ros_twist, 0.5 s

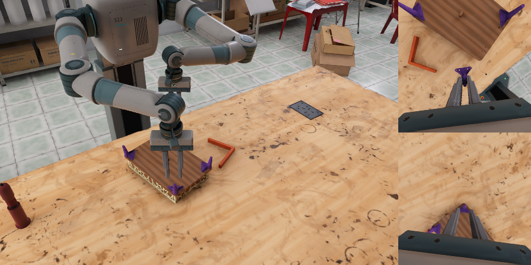R 785 -180 924, 0 -1 -100, -54 -84 1, 30. L 461 19 906, -1 0 -100, -58 -82 0, 14. Base. Camera 1458 -525 1684, -66 44 -62, 55 83 0

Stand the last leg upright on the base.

right_twist: {linear: {x: 0.000, y: -0.001, z: 0.000}, angular: {x: 0.00, y: 0.00, z: 0.00}}
right_gripper: {position: 0.030}
left_twist: {linear: {x: 0.002, y: -0.115, z: -0.055}, angular: {x: 0.00, y: 0.00, z: 0.07}}
left_gripper: {position: 0.000}
cmd_vel: {linear: {x: 0.000, y: 0.000}, angular: {z: 0.000}}
